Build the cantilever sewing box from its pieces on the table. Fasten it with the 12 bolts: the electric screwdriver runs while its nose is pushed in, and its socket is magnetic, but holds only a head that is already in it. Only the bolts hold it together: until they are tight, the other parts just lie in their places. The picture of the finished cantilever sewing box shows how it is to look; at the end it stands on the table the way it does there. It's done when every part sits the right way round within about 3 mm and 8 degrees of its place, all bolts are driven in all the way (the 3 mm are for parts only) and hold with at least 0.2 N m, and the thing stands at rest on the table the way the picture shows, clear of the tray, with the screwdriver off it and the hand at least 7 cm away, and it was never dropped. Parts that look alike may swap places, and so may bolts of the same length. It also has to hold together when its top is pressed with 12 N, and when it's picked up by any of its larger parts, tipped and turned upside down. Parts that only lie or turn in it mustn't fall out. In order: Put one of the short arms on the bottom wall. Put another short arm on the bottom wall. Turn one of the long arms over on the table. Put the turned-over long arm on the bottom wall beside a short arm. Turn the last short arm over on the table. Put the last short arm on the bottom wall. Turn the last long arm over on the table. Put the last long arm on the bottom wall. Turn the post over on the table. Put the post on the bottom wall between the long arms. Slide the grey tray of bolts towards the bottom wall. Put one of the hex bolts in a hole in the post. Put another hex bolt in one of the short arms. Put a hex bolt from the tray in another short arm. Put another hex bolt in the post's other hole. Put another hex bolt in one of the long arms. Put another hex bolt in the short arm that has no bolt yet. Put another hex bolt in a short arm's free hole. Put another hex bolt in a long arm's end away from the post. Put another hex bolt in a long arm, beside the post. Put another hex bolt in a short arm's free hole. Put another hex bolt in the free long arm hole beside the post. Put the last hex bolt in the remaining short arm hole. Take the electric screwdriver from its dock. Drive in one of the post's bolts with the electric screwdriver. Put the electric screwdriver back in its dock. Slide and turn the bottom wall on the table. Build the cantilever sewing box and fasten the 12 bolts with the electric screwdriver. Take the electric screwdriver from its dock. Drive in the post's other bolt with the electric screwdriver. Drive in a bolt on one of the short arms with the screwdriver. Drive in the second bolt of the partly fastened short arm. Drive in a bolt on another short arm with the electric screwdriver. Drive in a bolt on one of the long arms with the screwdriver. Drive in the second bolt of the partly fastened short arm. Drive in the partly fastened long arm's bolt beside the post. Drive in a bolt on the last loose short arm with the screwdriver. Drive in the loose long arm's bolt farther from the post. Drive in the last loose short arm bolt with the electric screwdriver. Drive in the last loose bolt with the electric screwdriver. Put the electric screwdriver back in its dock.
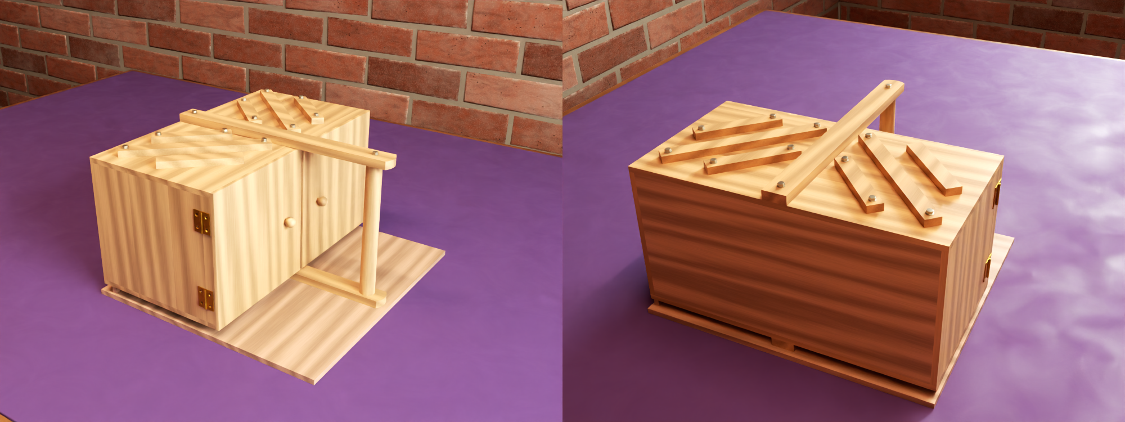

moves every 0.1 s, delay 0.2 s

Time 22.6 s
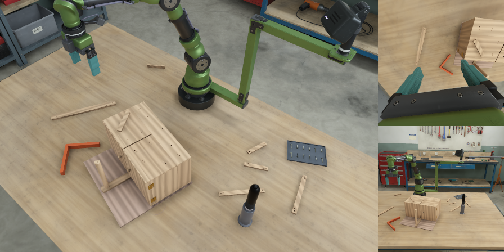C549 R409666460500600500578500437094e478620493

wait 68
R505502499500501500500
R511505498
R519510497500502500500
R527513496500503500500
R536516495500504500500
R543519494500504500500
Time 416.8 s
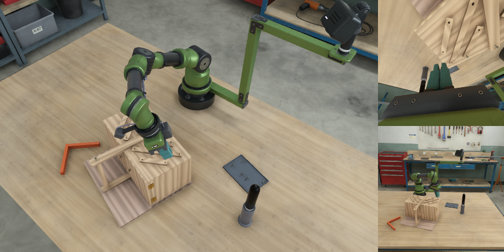C549 R476687385532595505487500599006e455656458

R467508509501515500500
R477512506500512500500
R487511504500507500500
R495508502500503500500
R499506500
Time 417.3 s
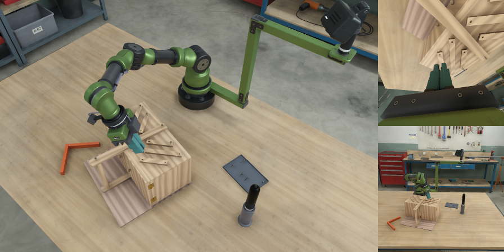C549 R458690390534594495514500599006e446660466

hold
hold
hold
hold
hold
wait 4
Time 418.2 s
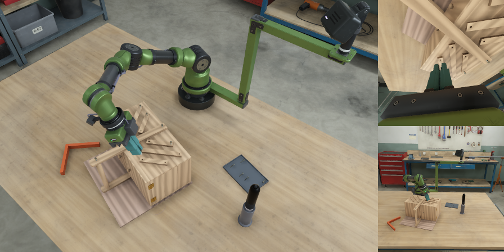C549 R457692390534594495515500599006e446660467

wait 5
R500501500
R500504500
R499507500
R499510500
R500512500
R501510500
R500507500
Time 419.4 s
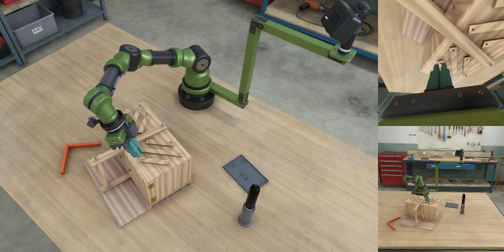C549 R457695390534594495515500599006e445662467

R499505500
hold
R500503500
R500503500
R500502500
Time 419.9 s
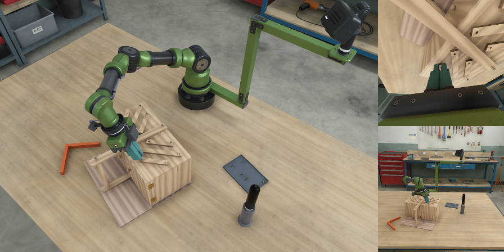C549 R457699390534594495515500599006e443664468

R500501500
hold
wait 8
R500501500
R500502500
R500503500
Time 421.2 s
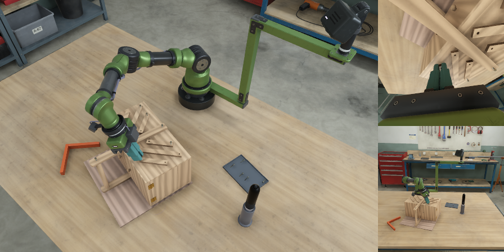C549 R457699390534594495515500599006e443664468

R500503500
R500503500e498505499
R500503500
hold
R500501500
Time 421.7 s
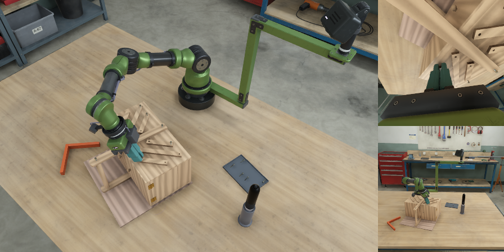C549 R457701390534594495515500599006e442666468

R500501500
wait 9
R500502499
hold
R501502499
R501502500
R501502501
hold
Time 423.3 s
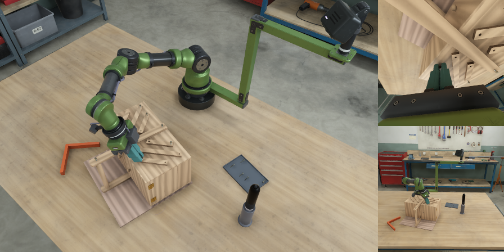C549 R457701390534594495515499599006e442666468

R500502501
hold
R499502501
R499502500
R499502500501500501500
hold
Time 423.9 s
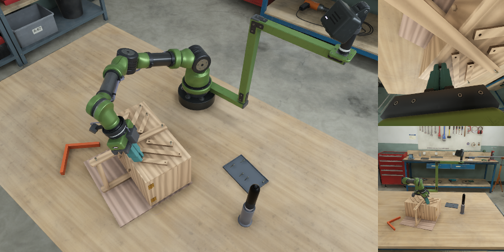C549 R457701390534594494515500599006e442666468

R500502499
hold
R500502500
hold
hold
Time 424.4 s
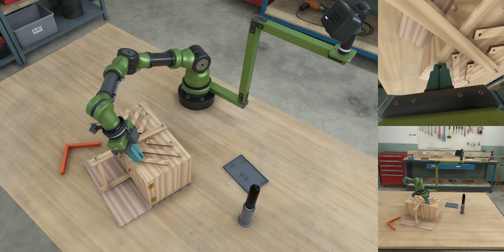C549 R457701390534594495515500599006e442666468

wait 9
R501502499
R501502500
hold
R501502501
hold
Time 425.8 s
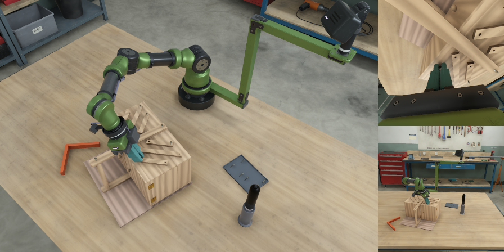C549 R457701390534594495515500599006e442666468

R500502501
R499502501
R499502500
R499502499
hold
hold
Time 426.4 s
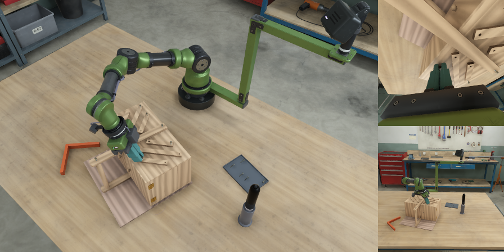C549 R457701390534594495515500599006e442666468

R500502499
R501502499
R500502500
hold
hold
hold
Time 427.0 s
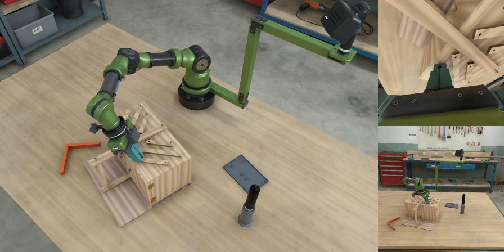C549 R457701390534594495515500599006e442666468

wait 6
R500502500500500500515
R500501500500500500507
hold
R501500500
hold
R500499500
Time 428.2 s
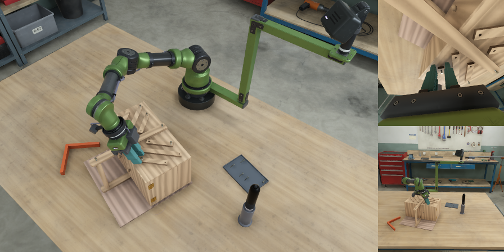C549 R457701390534594495515500599021e442666468

hold
hold
hold
hold
hold
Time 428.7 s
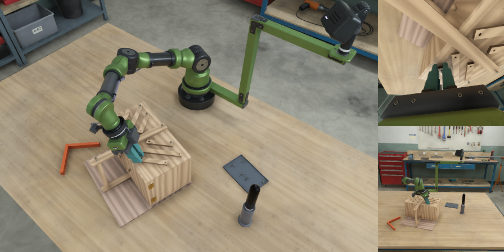C549 R457701390534594495515500599013e442666468

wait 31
R500499500
R500497500
R501492500500499500500
R503487500500498500500
R509481501500494500500
R517478503500489500500
R527479504500485500500e512487492
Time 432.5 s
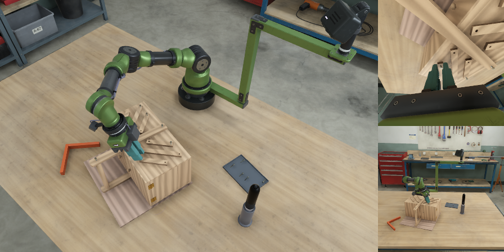C549 R459696390534594496511500599013e445662467

R535483505500482501500
R542489505500480503500
R546495506499481505500
R547502505498483509500e511494492
R546507504496484512500
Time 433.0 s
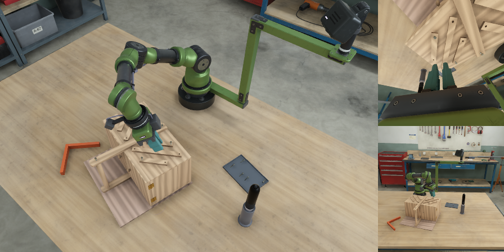C549 R479688393529595507478500598013e452655463

R545509503495485515500
R544511502493487517517
R545512502492487516500e518494487
R545513502491487515500
R544515501491488515500
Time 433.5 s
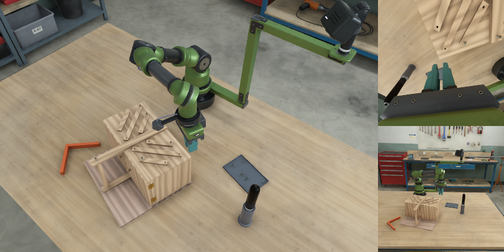C549 R503693395500600500452500588018e460651457

R543517500490488515500e527497483
R543518499489490514500
R542519500489492513500
R541520500489495513500
R541521500488497514500e545501482
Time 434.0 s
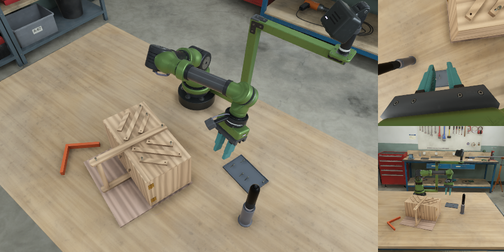C549 R527703395474594479436500577030e476649449

R541522500487499514500
R539524501487500514500
R536526500486500515500
R534528500485500516500e562516491
R531531500485499516500
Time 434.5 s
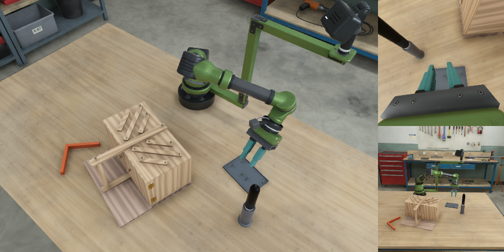C549 R548715395451576458434500575030e505651441

R527534500486499516500
R520532499488500514500
R515529499491500510500
R508523499495500506500e521523500
R503516500
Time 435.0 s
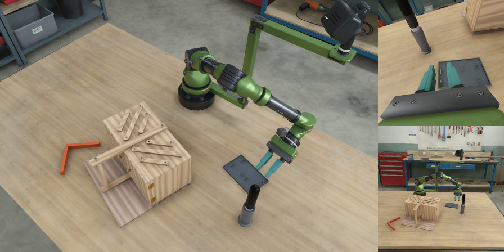C549 R561732395434548442434500576030e534664440

R500509500
R500504500500499500500
hold
hold
hold
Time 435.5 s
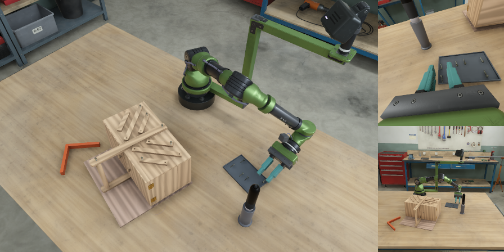C549 R562737395433545441434500575030e537668440

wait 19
R500500499500500500481
R498501498
R497503497500501500500
R495504496
R495504495500501500500
R494504494
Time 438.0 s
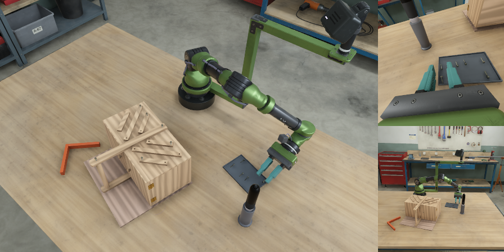C549 R561738394433546442435500576017e536669439

R495504495500501500500
R496503496
R497503497
R497504498
R498504498
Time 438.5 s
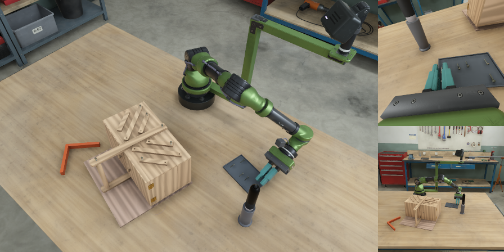C549 R558740391432546443436500577011e535670438

R498502499
R497501500
R497501501
R498500502
R498499503
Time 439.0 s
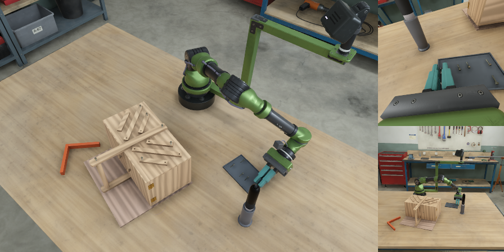C549 R557741391432545443436500576011e534671438

R498500503
R498500502
R498500502
R499499503
R501498503
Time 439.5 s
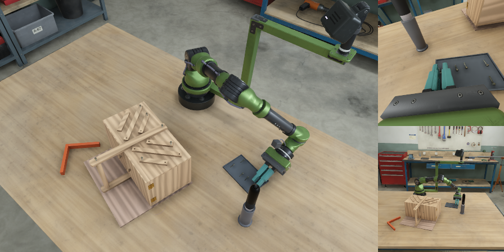C549 R556741392432545443436500576011e533670438

R502497502
R503497502
R503497502
R503497502500498500519
R502497503500494500500e494496499
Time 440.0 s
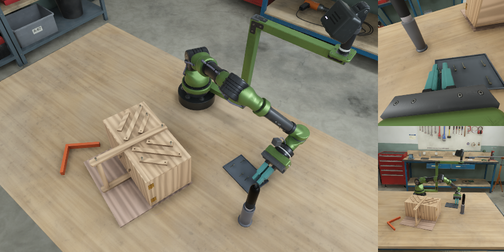C549 R556740393432546443435500576011e534668438

R503496504500489500500
R504495505500486500500
R505495506500486500500
R504496506500488500500
R503498504500492500500
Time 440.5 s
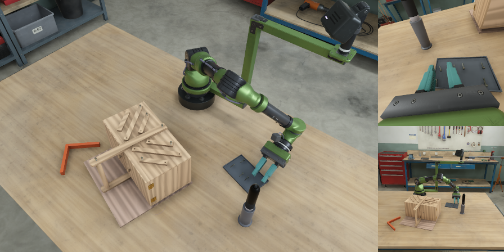C549 R558738395443546432423500564030e529664438

R501499502500496500500
hold
hold
hold
hold
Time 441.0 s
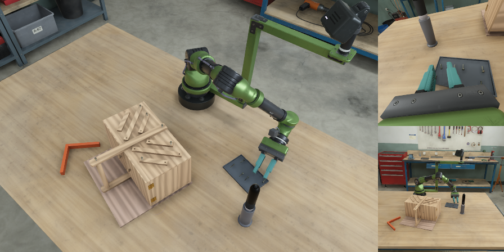C549 R559737397450545426417500556030e527662439

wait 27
R500500500500500500480
R499502498
R498504496500501500500
R497506494
R496507493500501500500
R495506492
R496505493500501500500
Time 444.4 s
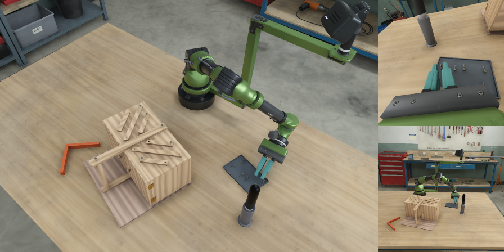C549 R558738395450546427418500557010e527663438

R497505495e503500501
R498505496
R499504497
R498504498
hold
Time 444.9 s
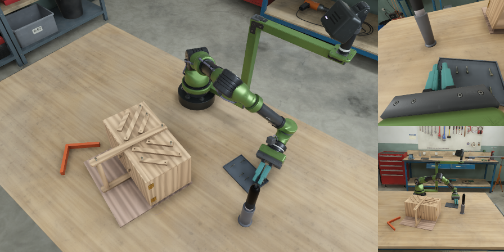C549 R556742392448545427418500558010e527665437

hold
R500501500500500500490
hold
hold
hold
hold
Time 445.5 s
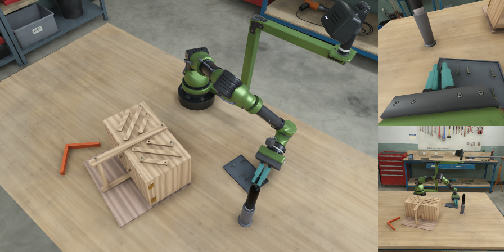C549 R556742391448545427418500558006e527665437

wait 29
R500500500
R500498500
R499493500501500499500
R497487501504500497500e489485503
R491482502508500494500e478474506
R484477505513500491500
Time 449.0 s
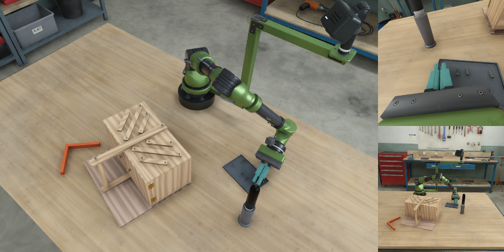C549 R555739391449548428418500558006e525662438

R477474508516500489500
R472471510519500487500
R468471511519500486500
R465471512518500487500e436483522
R462472512517501489500
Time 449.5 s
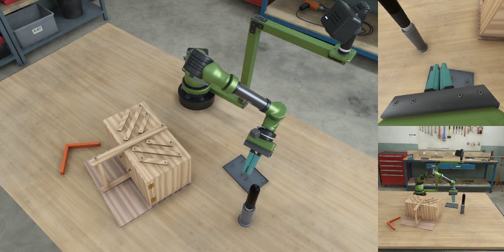C549 R543725396463577447418500557006e497646444

R460472511517501489500e446492528
R460473511516502489500
R459475512515504489500
R458476513514508490500e466500527
R458476513514511490500
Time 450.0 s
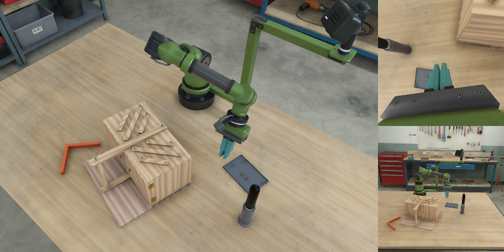C549 R524711402479594471419500559006e473642456

R458476513514514489500
R458476513513515488500e477502525
R459477513512516487500
R459477512512517486500
R459478512511517485500
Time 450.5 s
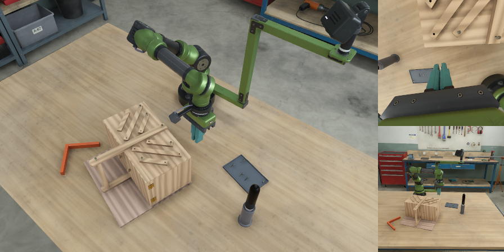C549 R501698409498600498435500576006e457642471

R458480512509518485500e484506520
R457482511507519487500
R455485510505520489500
R456490509503522492500
R457495508502524496500e489505521
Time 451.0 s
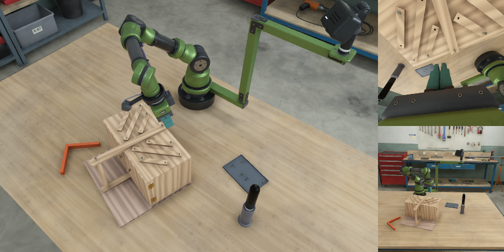C549 R478687415526596510464500593006e448644483

R462502507501524499500
R468511506500522500500
R477517504500518500500
R485519502500512500500
R493516501500507501500
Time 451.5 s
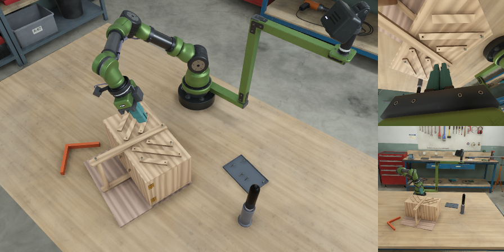C549 R457689419534594497509500600006e441648497

R497511501
R499506500
hold
R501500500
hold
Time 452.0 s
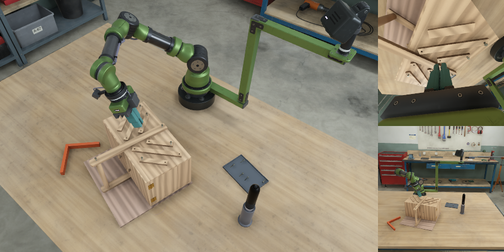C549 R455694419533594495515500599006e440650499

hold
R500500500
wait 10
R498502500e497505500
R496505500
R495507501
R495507501
R497505501
